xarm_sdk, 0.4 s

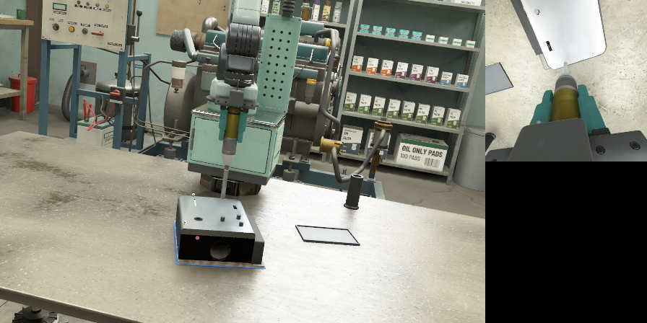R 354 49 240, 0 0 -100, 22 -98 0, 33. Camera 1536 284 501, -95 -16 -26, -20 97 14
arm.set_servo_cartesian([354.2, 49.2, 239.6, -179.8, 0.0, 12.6])
arm.set_gripper_position(303)

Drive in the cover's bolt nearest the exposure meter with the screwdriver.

arm.set_servo_cartesian([368.6, 23.6, 259.0, -179.9, 0.0, 12.6])
arm.set_gripper_position(4)
